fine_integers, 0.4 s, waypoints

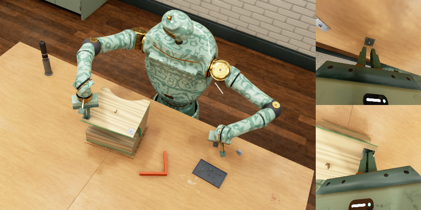R 653 -213 213, -3 -3 -100, 64 -77 1, 3. L 343 359 37, -45 -14 -88, 29 -96 0, 13. Camera 1436 442 1442, -61 -24 -75, -45 89 8
65291,-21349,21282,29321,10613,-575,323,34349,35903,3736,29509,4428,-7311,1338

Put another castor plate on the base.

65208,-21279,21330,29360,10553,-579,1823,34299,35828,3762,29459,4371,-7345,1338
